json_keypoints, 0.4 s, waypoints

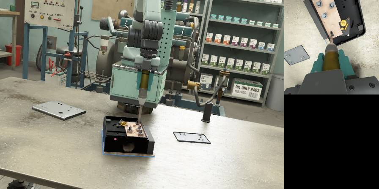R 378 93 221, 0 0 -100, 12 -99 0, 34. Camera 1536 284 501, -95 -16 -26, -20 97 14
{"arm": {"points": [378.0, 92.5, 340.7, 375.0, 119.4, 220.8, 381.5, 66.2, 220.7]}}

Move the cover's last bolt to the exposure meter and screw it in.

{"arm": {"points": [382.3, 81.9, 357.8, 379.5, 103.1, 237.7, 384.7, 59.7, 237.9]}}
